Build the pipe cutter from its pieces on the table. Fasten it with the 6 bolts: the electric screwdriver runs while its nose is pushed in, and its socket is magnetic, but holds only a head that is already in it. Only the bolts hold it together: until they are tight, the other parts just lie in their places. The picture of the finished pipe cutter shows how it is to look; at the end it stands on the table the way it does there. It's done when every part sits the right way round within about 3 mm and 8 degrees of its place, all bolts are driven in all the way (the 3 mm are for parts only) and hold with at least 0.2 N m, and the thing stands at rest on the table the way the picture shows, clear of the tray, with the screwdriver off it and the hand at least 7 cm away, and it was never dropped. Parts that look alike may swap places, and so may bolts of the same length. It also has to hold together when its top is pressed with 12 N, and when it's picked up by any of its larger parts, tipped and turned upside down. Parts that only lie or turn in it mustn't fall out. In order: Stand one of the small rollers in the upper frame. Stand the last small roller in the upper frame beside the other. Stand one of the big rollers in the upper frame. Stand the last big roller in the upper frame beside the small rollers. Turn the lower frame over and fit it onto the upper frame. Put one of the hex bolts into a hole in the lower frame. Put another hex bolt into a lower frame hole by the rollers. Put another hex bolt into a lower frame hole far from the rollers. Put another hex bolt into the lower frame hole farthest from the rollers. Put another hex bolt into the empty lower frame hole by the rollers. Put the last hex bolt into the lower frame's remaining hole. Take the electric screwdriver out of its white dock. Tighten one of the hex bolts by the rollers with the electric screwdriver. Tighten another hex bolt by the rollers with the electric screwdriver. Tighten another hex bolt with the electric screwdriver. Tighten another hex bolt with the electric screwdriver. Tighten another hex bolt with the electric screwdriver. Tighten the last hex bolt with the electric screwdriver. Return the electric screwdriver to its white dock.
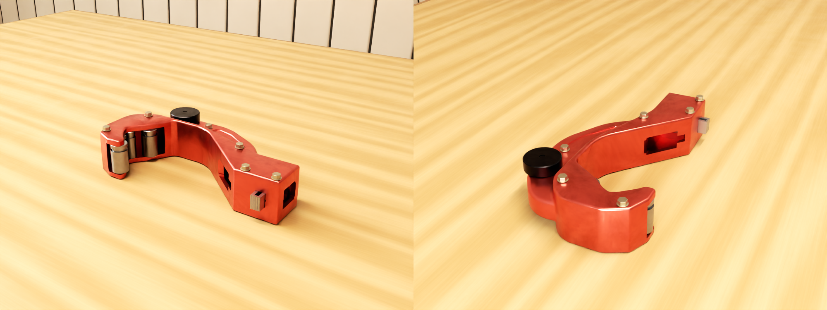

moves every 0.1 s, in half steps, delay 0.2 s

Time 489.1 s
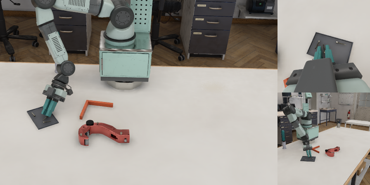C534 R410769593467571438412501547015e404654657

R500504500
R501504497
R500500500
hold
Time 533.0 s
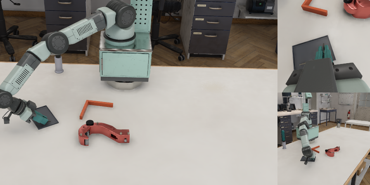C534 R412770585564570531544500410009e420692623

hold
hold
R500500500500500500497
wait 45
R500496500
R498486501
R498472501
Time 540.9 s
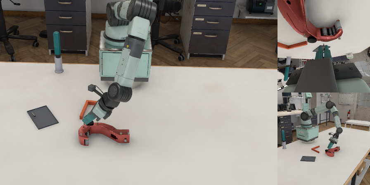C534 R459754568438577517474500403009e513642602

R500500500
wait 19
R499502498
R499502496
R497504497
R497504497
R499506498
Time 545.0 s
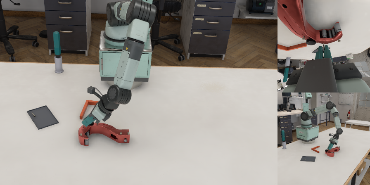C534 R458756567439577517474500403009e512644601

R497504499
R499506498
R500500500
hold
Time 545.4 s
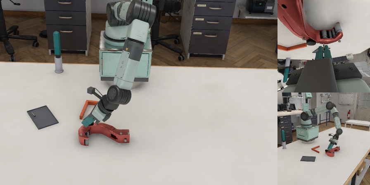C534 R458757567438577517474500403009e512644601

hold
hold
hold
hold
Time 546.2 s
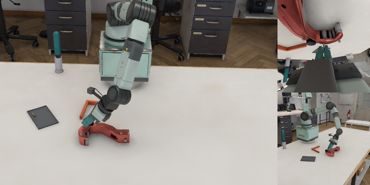C534 R458757567439577517474500403009e512644601

hold
hold
hold
hold
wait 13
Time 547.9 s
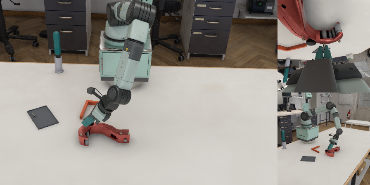C534 R458757567439577517474500403009e512644601

R502500499
R502502499
hold
R501504502
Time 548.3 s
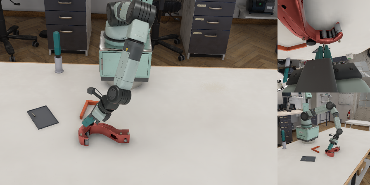C534 R458757567439577517474500403009e512644601

R503502501
hold
R501502502
hold
R498502501
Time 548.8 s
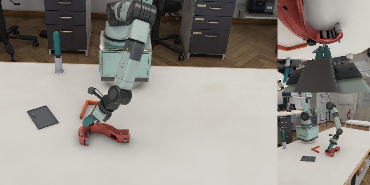C534 R459757567438577517474500403009e513645601

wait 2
R499502498
hold
R502502499
hold
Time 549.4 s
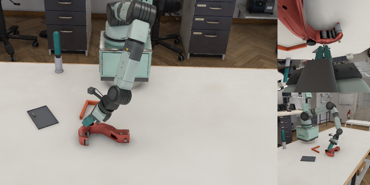C534 R459757567438577517474500403009e512645601

R501504502
hold
hold
hold
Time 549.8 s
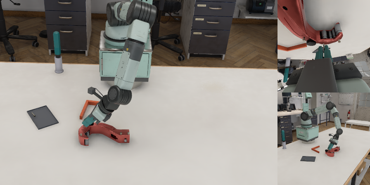C534 R459757567438577517474500403009e513645601

hold
Re477494495
hold
hold
hold
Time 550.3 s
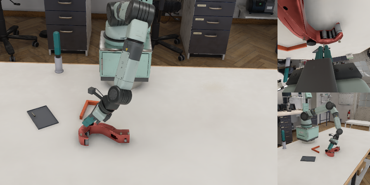C534 R459757567438577517474500403009e511644600

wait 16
R498502501
hold
R497502503
R496502501
hold
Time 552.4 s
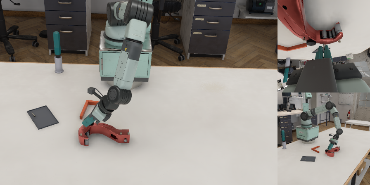C534 R459757567438577517474500403009e510644600

R499502498
R501502497
hold
R502502499
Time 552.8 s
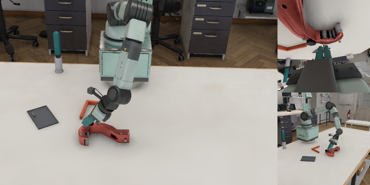C534 R458757567438577517474501403009e509644600

R503502501
hold
R501502502
hold
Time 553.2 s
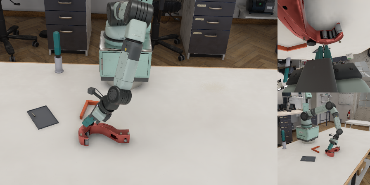C534 R459757567438577517474501403009e510644600

R498502501
hold
R499500498
hold
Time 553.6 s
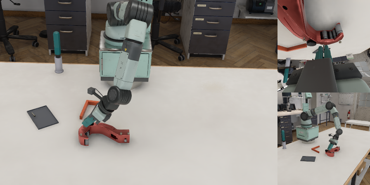C534 R459757567438577517474500403009e510644600

hold
hold
hold
Re487496498
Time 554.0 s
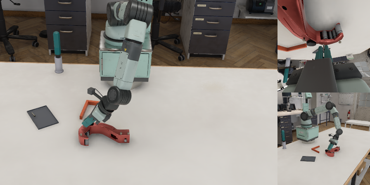C534 R458757567439577517474500403009e510644600

hold
hold
hold
hold
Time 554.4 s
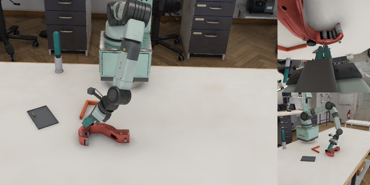C534 R458757567439577517474500403009e508643600

hold
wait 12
R500504500
R501508502
R503510501
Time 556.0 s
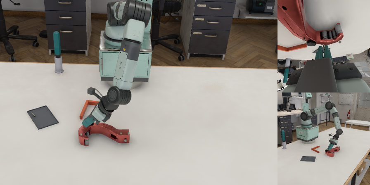C534 R458757567439577517474500403009e508644600

R502510499
R500510500
hold
hold
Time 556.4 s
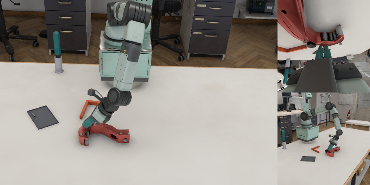C534 R459759567438577517474500403009e508645599

hold
hold
hold
hold
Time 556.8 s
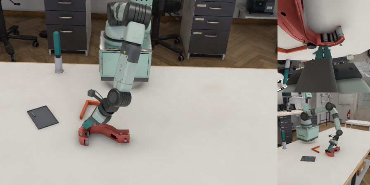C534 R459760567438577517474500403009e508646599

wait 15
R500500500500500500505
hold
hold
hold
hold
hold
hold
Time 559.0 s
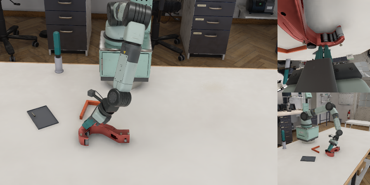C534 R459760567438577517474500403009e508646599

hold
hold
hold
hold
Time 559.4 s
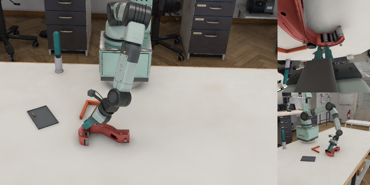C534 R459760567439577517474500403014e508646599

hold
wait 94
R499492498
R501480497
R500466500
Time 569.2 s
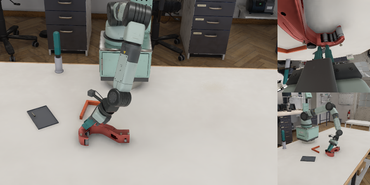C534 R459760567439577517474500403014e508646599

R499456503
R491456505499508498500
R483460511498520494503
R468470518497534491500
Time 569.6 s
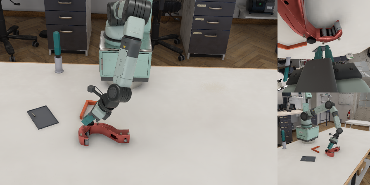C534 R458753567439577517474500403014e508640601

R458486524493544488506
R449500525493554486500
R449506523491558486503
R447508525489558487500
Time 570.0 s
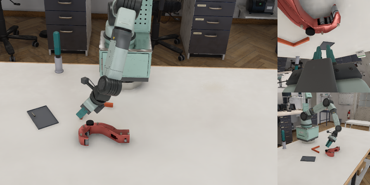C534 R452747571449581527453500412020e498634603

R448508527487558488500
R445508530485560488500
R448506532484560491505
R447506530485558493500
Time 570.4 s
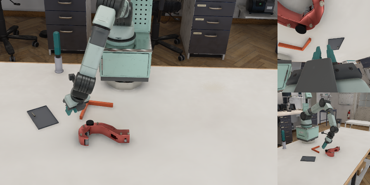C534 R441748576472588538420500440023e480635602

R446508528483558495503
R446510526482558496500
R446508526482558498500
R447508525483558500500
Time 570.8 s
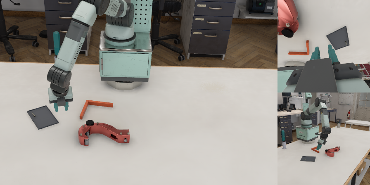C534 R430750583493594534402500481031e465633606

R446508528484558502505
R444508527482560504500
R442508523484560508503
R442508523484558510500
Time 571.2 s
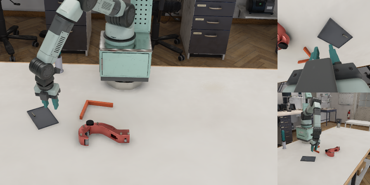C534 R418752589506597522403500525036e453632612

R444508528484556510500
R447514530486554509500
R453522528489548510503
R465534521493536509500
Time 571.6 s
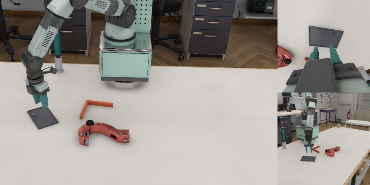C534 R406754594506600507423500564039e444631618

R475542513496526506500
R486540507497514503500
R494526502499504503500
R500514500
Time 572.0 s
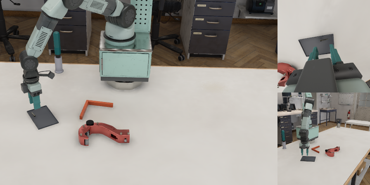C534 R398761599501600500445500584042e439635619

R499506498500500500500
hold
hold
hold
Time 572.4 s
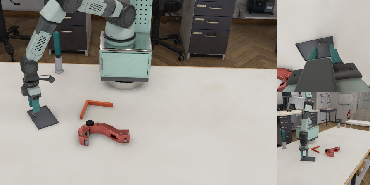C534 R397765599500600500447500585042e437638619

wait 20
R499500498500498500500
R499504496500496500500
R499506496500494500500
R497508497
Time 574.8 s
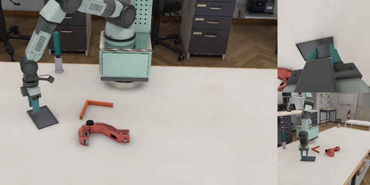C534 R397765599500600500446500584042e437638619

R497508499500496500500
R497510499500496500500
R497510499501496502500
R500512500501496502500
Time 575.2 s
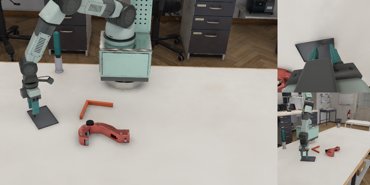C534 R396766598500600500443500582042e436639619

R500512500
R500512500
R500510500
R501512502
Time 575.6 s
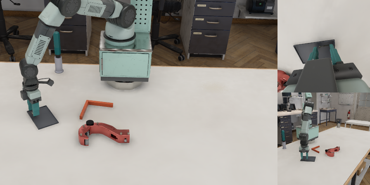C534 R396769598500600500441500581042e436641618

R501512502
R500510500
R498506501
R499504503
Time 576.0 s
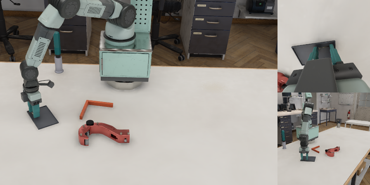C534 R396771598500600500441500581042e435643618

hold
R501504502
R500504500
R500502500500500500493
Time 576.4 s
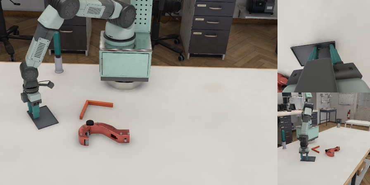C534 R396772599500600500441500581042e434644618

R500500500
hold
hold
R500500500500500500493
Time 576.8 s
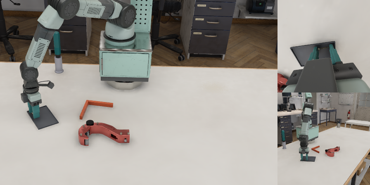C534 R396772599500600500441500581035e434644618

hold
R500500500500500500493
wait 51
R500492500
R500480500
R500466500500492500500
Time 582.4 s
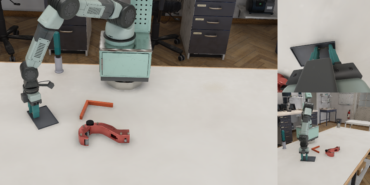C534 R396772599500600500441500581035e434644618

R503458501500482500500
R506450504500470500500
R509444507500458500500
R509454507502450499500
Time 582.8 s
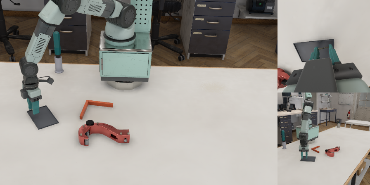C534 R396766599500600500436500577035e436639619

R510470505501446497500
R510492505499442498500
R511512507500444500500
R511530507500448500500
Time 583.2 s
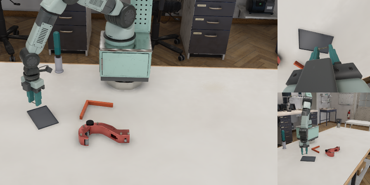C534 R398756600500600500413500550035e437630625

R510540505500454500500
R508542505500462500500
R505540502500470500500
R503534501500482500500
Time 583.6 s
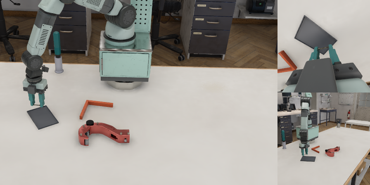C534 R400762602500600500401500512035e432632627

R500524500500492500500
R502514499
hold
hold
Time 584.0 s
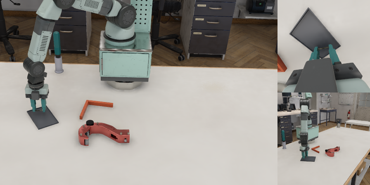C534 R401769602500600500400500497035e429638626

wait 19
R498502501
R498506501
R499508503499498503500
R499508503
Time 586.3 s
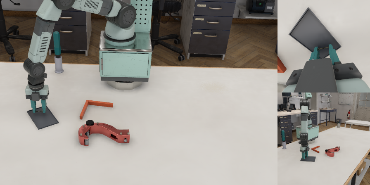C534 R401770602500600500400500497035e429638626

R499506503
R498506501
R500506500
R500506500
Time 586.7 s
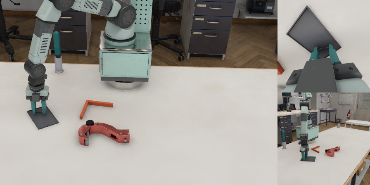C534 R401771603499600500400499496035e429639626

R500506500
R500500500
hold
hold
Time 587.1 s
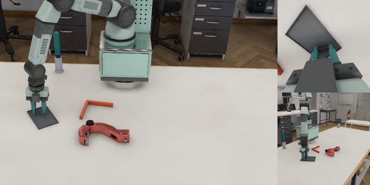C534 R401772603499600500400499496035e428640626

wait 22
R500500500500500500514
R500500500500500500506
hold
hold
hold
